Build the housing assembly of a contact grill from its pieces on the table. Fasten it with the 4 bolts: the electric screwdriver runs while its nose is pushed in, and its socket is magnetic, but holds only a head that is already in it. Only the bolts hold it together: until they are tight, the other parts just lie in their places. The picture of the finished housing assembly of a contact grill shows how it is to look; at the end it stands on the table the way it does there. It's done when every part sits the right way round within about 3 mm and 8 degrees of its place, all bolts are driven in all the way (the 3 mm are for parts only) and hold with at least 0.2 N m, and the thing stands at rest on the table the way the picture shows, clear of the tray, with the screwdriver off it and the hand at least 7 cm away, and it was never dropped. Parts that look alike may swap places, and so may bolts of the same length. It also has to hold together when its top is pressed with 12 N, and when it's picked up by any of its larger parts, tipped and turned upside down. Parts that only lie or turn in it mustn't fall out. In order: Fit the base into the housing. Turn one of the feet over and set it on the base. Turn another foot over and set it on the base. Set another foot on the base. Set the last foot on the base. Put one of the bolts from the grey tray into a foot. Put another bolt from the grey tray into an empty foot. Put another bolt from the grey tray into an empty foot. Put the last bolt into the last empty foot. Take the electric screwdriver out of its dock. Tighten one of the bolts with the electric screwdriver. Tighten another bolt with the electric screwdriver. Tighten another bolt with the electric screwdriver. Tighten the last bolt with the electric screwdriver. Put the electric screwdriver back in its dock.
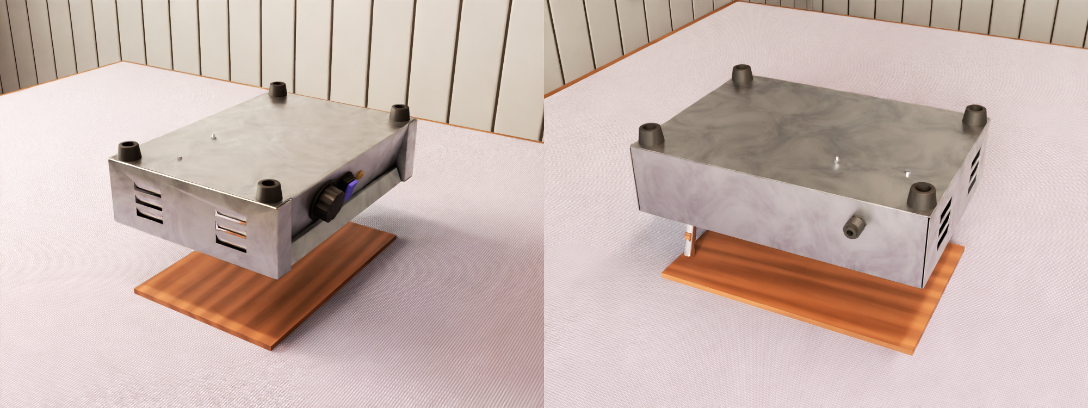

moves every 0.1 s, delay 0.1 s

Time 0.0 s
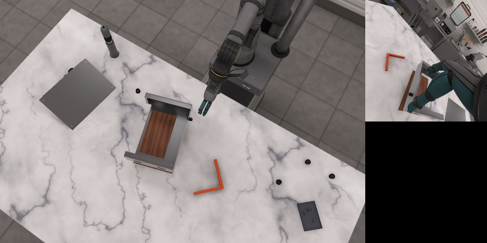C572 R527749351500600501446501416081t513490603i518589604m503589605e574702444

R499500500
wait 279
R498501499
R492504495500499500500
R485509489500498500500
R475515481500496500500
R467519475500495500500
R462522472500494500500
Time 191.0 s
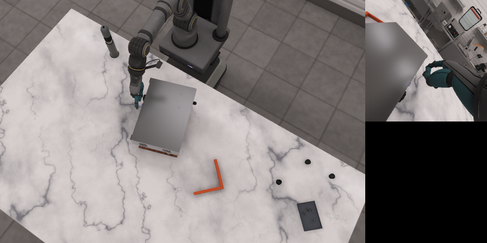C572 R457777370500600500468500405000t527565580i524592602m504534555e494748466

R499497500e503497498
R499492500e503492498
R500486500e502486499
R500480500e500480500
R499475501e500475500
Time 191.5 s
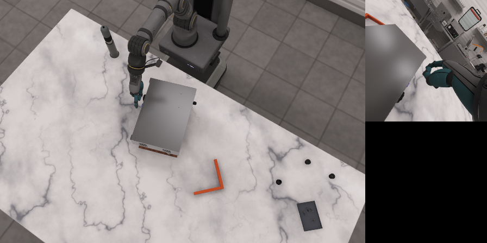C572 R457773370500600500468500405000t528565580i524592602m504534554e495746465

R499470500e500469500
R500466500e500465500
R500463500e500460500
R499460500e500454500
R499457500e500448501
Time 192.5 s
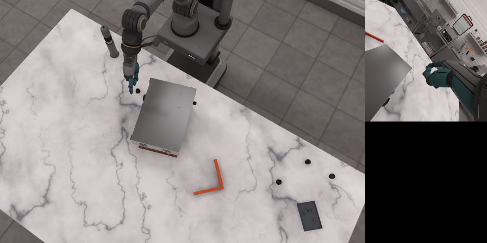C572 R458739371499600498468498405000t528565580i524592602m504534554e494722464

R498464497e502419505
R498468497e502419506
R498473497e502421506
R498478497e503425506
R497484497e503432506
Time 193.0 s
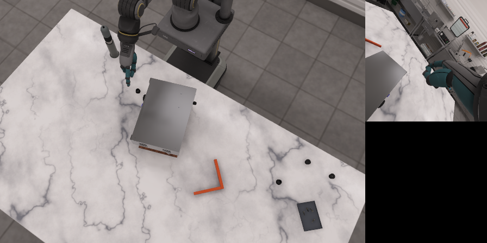C572 R458724371499600497468497405000t528565580i524592602m504534554e494710464

R498490497e503441506
R498495498e502451505
Re502461504
Re501472503
hold
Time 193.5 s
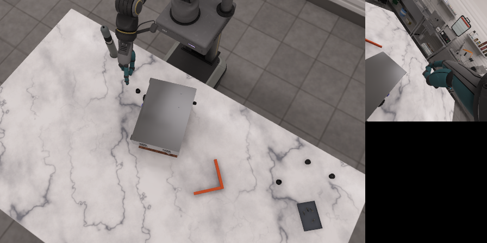C572 R457721370500600500468500405000t528565580i524592602m504534554e494697465

hold
hold
hold
B501505500
B502516500
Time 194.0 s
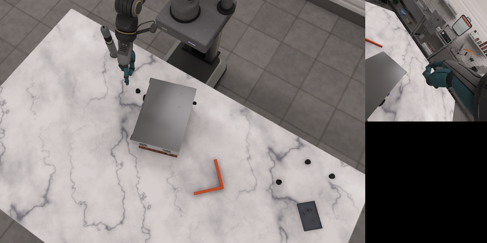C572 R457721370500600500468500405000t528565580i524592602m504534554e494692466

B504530500
B506543500
B508553500
B508559500
B509562500
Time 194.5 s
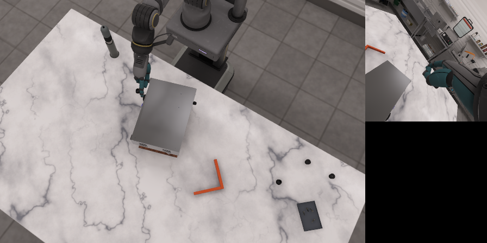C572 R473721357500600500468500405000t528565580i524592602m504534554e507692454

B508560500
B508555500
B506546499
B505534499
B503520500
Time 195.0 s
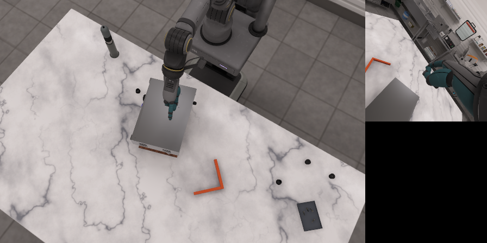C572 R495721338500600500468500405000t528565580i524592602m504534554e530692435

hold
hold
hold
hold
hold
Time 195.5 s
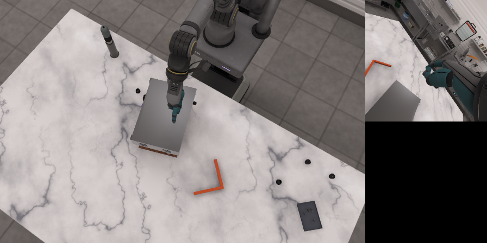C572 R496721337500600500468500405000t528565580i524592602m504534554e534692432

hold
hold
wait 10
R501502502500502500500
R507513509501508500500
R514524517502516499500
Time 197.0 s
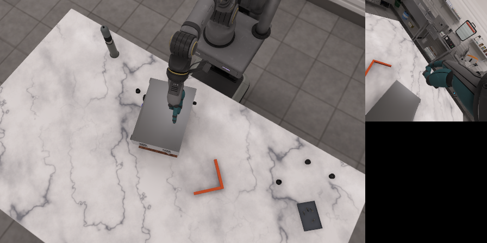C572 R497722337500600500467500406000t528565580i524592602m504534554e534692432

R520534524502523499500
R523538527502526499500
R524540528502527499500
R524541528503527498500
R524541528503528498500
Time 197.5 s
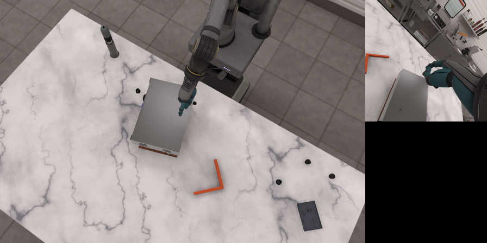C572 R507738348502600503435504424000t528565580i524592602m504534554e541688443

R524541528503528497500
R524541529502528497500
R523541529502528497500
R523541529502528498500
R523540528502528497500
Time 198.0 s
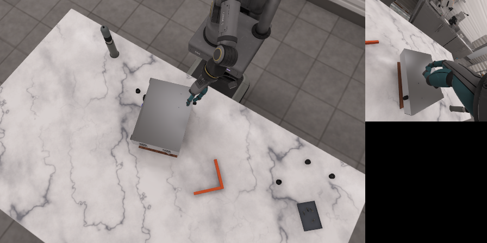C572 R518757361508600504409509459000t528565580i524592602m504534554e544688448

R523541528501528497500
R524541528501528497500
R524541528501528497500
R521539526501525497500
R513533518500518498500
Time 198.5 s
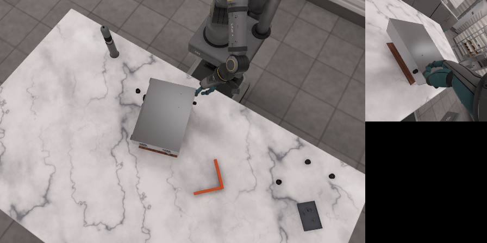C572 R529774373513599501401513498000t528565580i524592602m504534554e545688445

R505527510
R500521503500503499500
R499516501
R498510500
hold
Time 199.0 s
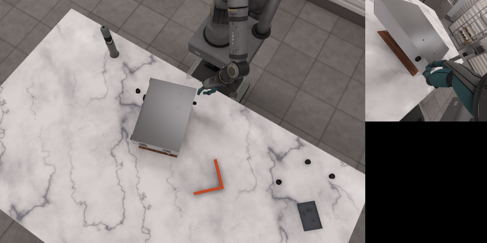C572 R532787378515599499402515514000t528565580i524592602m504534554e545689440

hold
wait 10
R497499501
R495499502
R494500502
R494500502
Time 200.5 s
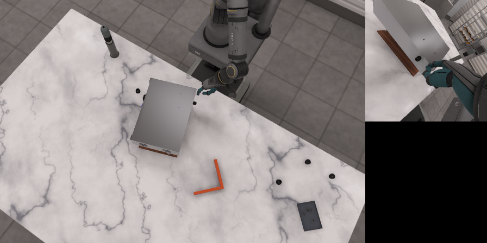C572 R532787378515599499402515514000t528565580i524592602m504534554e545689439

R493500502
R493499502
R492499502
R493500502
R494500501
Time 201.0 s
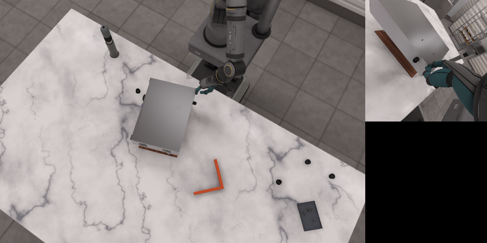C572 R529787379515599499402515514000t528565580i524589603m504534554e545689440

Ri501506498
R497500501
R499500501
R504500499i501509497
R508498498i500509497
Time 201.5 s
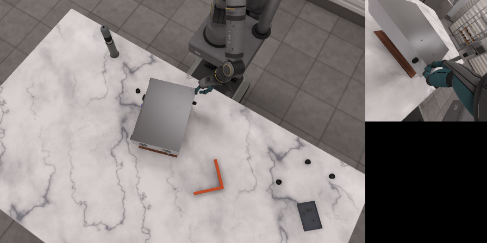C572 R529787379515599499402515514000t528565580i524587604m504534554e544689441

R511490497i500509497
R510484492i500506498
R503484479i500499500
R495490464i500496501
R488495450
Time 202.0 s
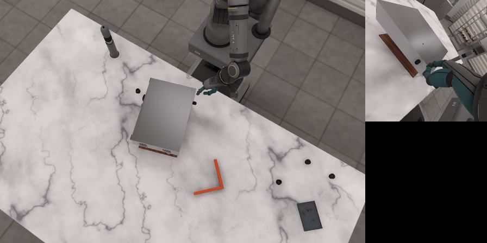C572 R532782374515599499402515514000t528565580i524595601m504534554e545689440

R484498443i500498501
R482500440
R482501439
R483501439
R483501439
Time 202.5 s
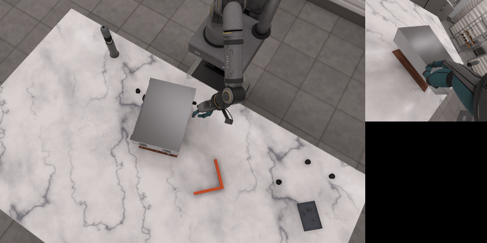C572 R525782348515599500402515514000t528565580i524592602m504534554e542697420

R482500439
R482501442
R484504451
R488508464
R492513481
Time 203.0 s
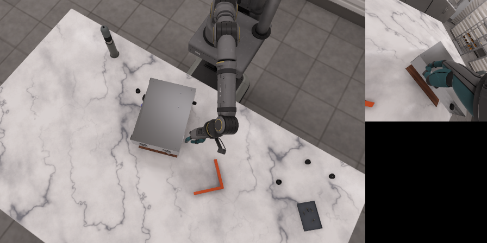C572 R518783322515599500402515514000t528565580i524592602m504534554e539716400

R494514493
R494511500
R494505502
R493501502
R493499502
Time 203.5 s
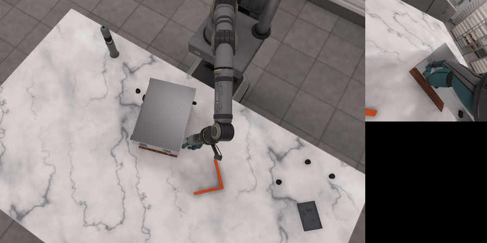C572 R515788319515599499402515514000t528565580i524592602m504534554e538723396

R493499502
R494499502
R493499502
R493499502i500502499
R494500502
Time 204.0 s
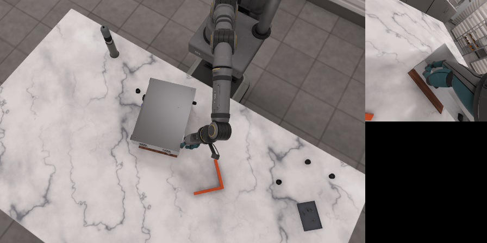C572 R513787320515599499402515514000t528565580i524589603m504534554e537723397

hold
R498500501
R500500501
R505500499i499507498
R509497498i499507497
R512489497i500508497
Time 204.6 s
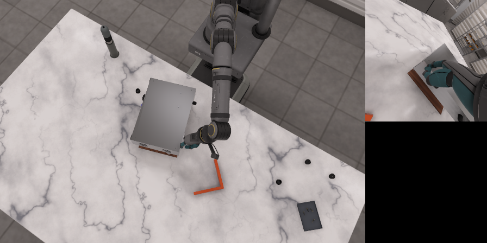C572 R513787320515599499402515513000t528565580i524589603m504534554e537722397

R512479497i500503499
R512473497i501499501
R510473498
R507483499
R502492500
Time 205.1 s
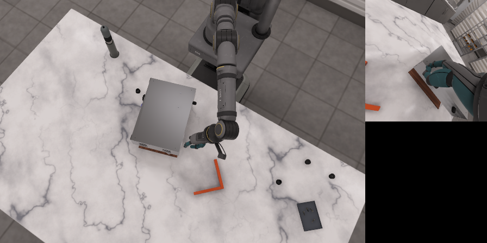C572 R519779318515599499402515514000t528565580i524594602m504534554e540723396

Ri500499500
hold
hold
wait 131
R497506501
R493515502
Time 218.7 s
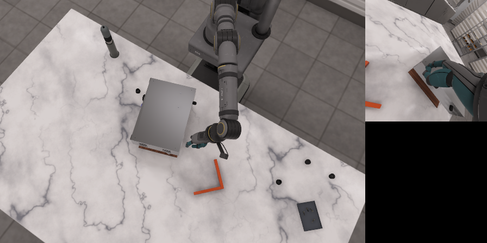C572 R519777318515599499402515514000t528565580i524592602m504534554e540723396

R491521503
R492521503
R493517503
R494514502
R494509502
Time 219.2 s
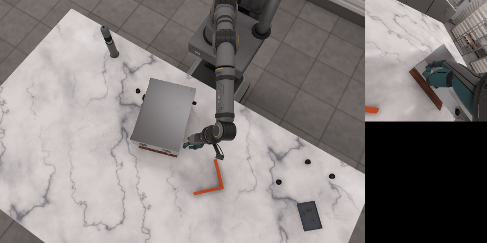C572 R517784319515599499402515514000t528565580i524592602m504534554e539723396

R494504502
R493500502
R493499502
R493499502
R493500502
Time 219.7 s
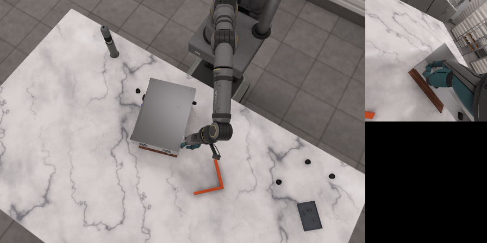C572 R514788320515599499402515514000t528565580i524592602m504534554e538723397

R493500502i500502499
R492500502i500504499
R493500502
Ri500505498
Ri499507498
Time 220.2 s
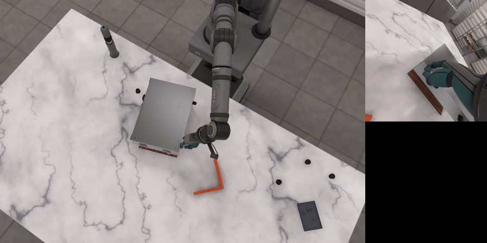C572 R512787320515599499402515513000t528565580i524585604m504534554e537722397

R496501502i499508497
Ri499508498
Ri500509497
R496500502i500511497
Ri499511496
Ri499513496
Ri499512495
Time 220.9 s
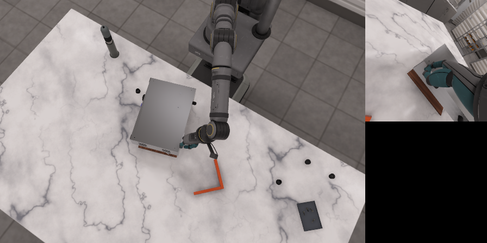C572 R512787320515599499402515513000t528565580i524586604m504534554e537722397

Ri499513495
Ri499512495
R499499502i498513494
R503499501i498512494
R507498499i498512494
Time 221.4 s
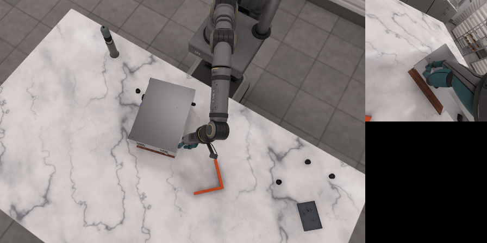C572 R512788320515599499402515513000t528565580i525594602m504534554e537722397

R510496498500501501500i498509495
R511492499
R511485502i500502498
R511482511i501493503
R512487529i502492504e500464523
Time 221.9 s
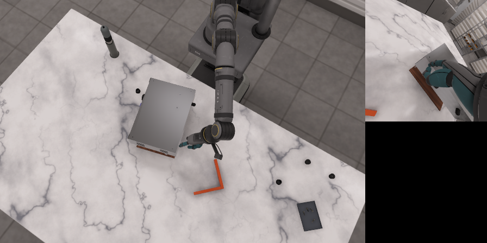C572 R516785320514599499402514514000t528565580i523604596m504534554e539722397

R514494547i501493504
R515498559i500494503
R516500562i500496502
R515500562
R515500561
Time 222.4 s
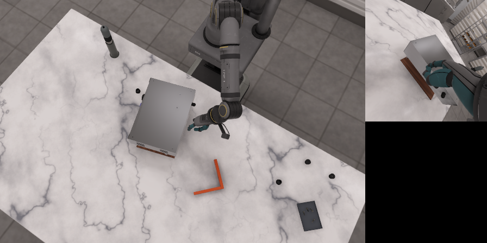C572 R523782339514599498402514514000t528565580i524593602m504534554e541703412

R514499561
R514499561
R515499561
R513501555
R508506540
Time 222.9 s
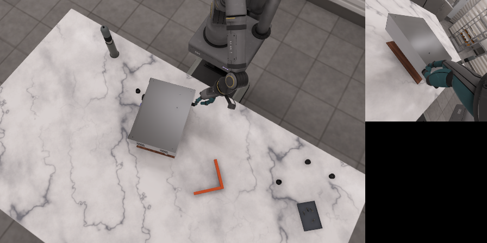C572 R530782367514599498402514514000t528565580i524593602m504534554e544691434

R503511524
R499515510
R496514504
R494509501
R493503501
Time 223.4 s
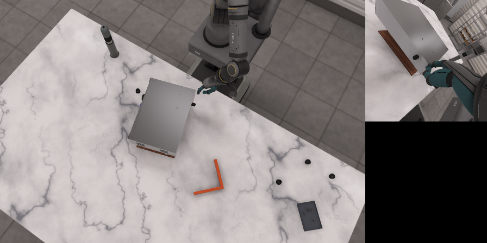C572 R532786378514599499402514514000t528565580i524593602m504534554e545689440

R493500501
R493500502
R493500501
R493500501
R492500502
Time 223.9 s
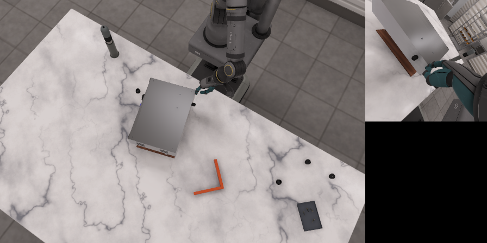C572 R529787379514599499402514514000t528565580i524590603m504534554e545689440

R493500502i500504499
R494500502i500505498
R495500502
Ri500510496
hold
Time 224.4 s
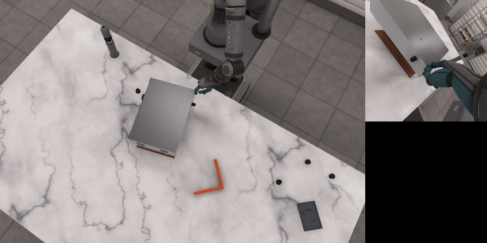C572 R528787379514599499402514513000t528565580i524584604m504534554e544689441

Ri499512496
hold
Ri500512496
Ri501512496
Ri501512495
Ri502512495
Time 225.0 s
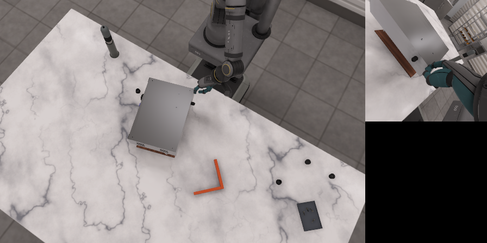C572 R528787379514599499402514514000t528565580i522589603m504534554e544689441

R496500500
Ri503513495
Ri503513494
R498500500i503511494
R503499499i503510494
R507499498i503510495
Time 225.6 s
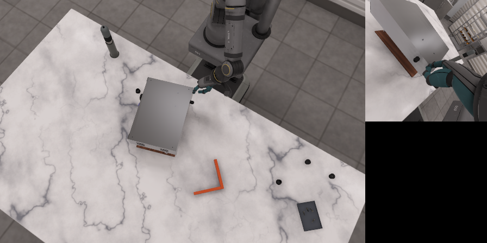C572 R527787379514599499402514514000t528565580i524593602m504534554e544689441

R510498497
R510494497i501504498
R510486497
R510479497i498493503
R510474498i498491504
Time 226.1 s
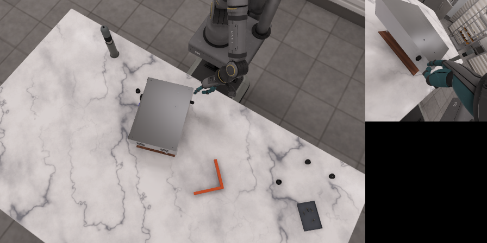C572 R532785378514599499402514514000t528565580i526602597m504534554e545689441

R509476498i498492504
R505485499
hold
hold
hold
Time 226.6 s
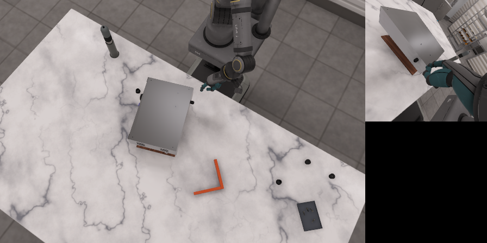C572 R535777378514599499402514514000t528565580i524593602m504534554e546688445

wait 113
Rt500494508i498499501
Rt497475521i494498502m500500503
Rt491443526i492497502m501501506
Rt488438518i491497501m501501506
Rt488448505m501501504
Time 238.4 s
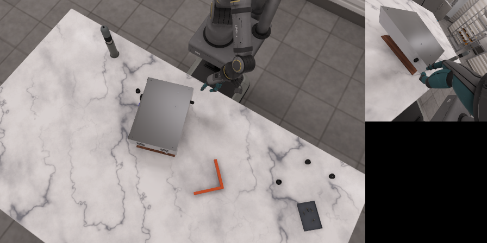C572 R535777378514599499402514514000t527553593i520592603m504534555e546688445

Rt492469496m500502504
Ri499499500
Rt498493498
hold
hold
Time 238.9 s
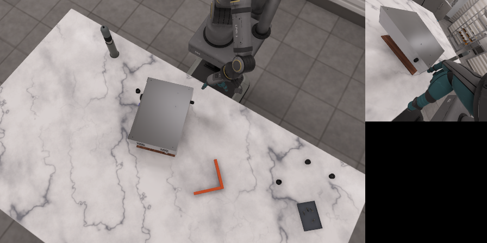C572 R535777378514599499402514514060t513490603i513589604m505537563e546688445

hold
R499495499
R499490499
R499489499
hold
hold
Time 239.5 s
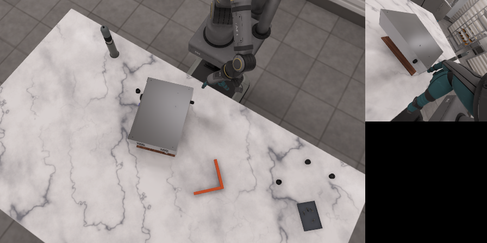C572 R535774377514599499402514514061t513489603i513589604m505537563e546688446

hold
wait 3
B497504500
B490513500
B482524500
B474534500
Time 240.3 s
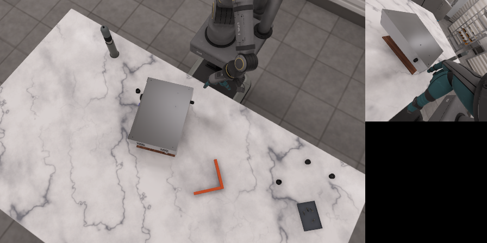C572 R539774377515599499402515514061t513489603i513589604m505537563e548688446

B468542500
B464547500
B462551500
B461552500
R500500500 B462550500
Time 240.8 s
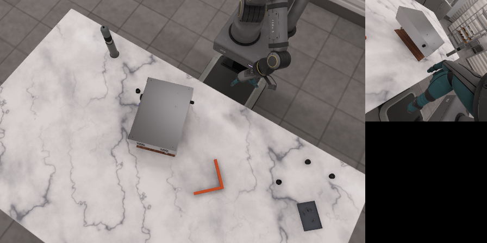C572 R569774380514599499402514514061t513489603i513589604m505537563e576688448

B465545500
B471539500
B477530500
B485520500
B493509500
